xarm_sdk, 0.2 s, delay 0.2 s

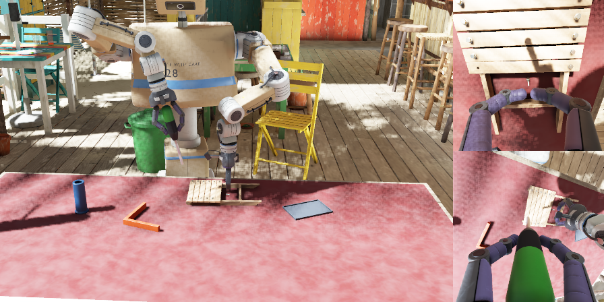R 351 -66 268, 4 25 -97, 0 97 25, 28, tips 0 -22 145, 0 22 146. L 355 132 33, 0 0 -100, -99 16 0, 4, tips 0 11 130, 0 -10 130. Base. Camera 1954 -110 828, -92 14 -37, 14 99 0
right.set_servo_cartesian([351.0, -65.8, 268.0, 165.6, 2.2, 179.2])
right.set_gripper_position(189)
right.move_thumb(0.0, -22.3, 145.3)
right.move_index(0.0, 22.4, 146.2)
left.set_servo_cartesian([354.8, 132.5, 33.1, 179.9, 0.1, -99.1])
left.set_gripper_position(29)
left.move_thumb(0.0, 10.9, 130.2)
left.move_index(0.0, -10.0, 130.5)
base.move(0.0, 0.0, 0.0)

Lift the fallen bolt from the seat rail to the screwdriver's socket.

right.set_servo_cartesian([350.9, -65.8, 269.1, 165.7, 2.2, 179.3])
right.set_gripper_position(88)
right.move_thumb(0.0, 4.1, 133.5)
right.move_index(0.0, -16.3, 125.3)
left.set_servo_cartesian([355.2, 134.1, 27.1, 180.2, -0.1, -99.2])
left.set_gripper_position(32)
left.move_thumb(0.0, 11.1, 130.3)
left.move_index(0.0, -10.3, 130.6)
base.move(0.0, -0.2, 0.0)
